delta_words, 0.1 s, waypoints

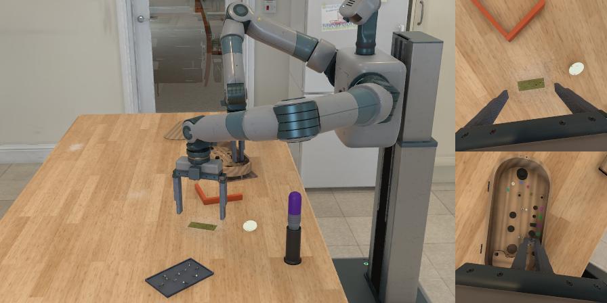R 31 758 1892, 3 99 16, 93 -8 36, 17. L -86 750 1438, 1 100 0, 95 -1 -30, 125. Base. Camera 1562, 0 36 93, 100 1 0

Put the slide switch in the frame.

R down 3 tipright 1 close 6 L away 1 tipaway 0 B499500500
